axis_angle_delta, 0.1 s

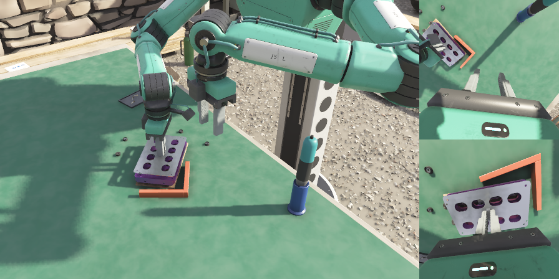R 570 65 821, 1 -1 -100, 69 73 0, 7. L 561 302 1041, -1 -1 -100, 0 100 -1, 44. Base. Camera 975 887 1527, -46 -66 -59, -82 57 0

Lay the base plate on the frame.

right position: -0.1 0.0 -0.7; rotation: 0.95 0.19 -0.24 0.1; gripper: 0.0
left position: 0.0 0.0 0.0
base: 0.0 0.0 0.0
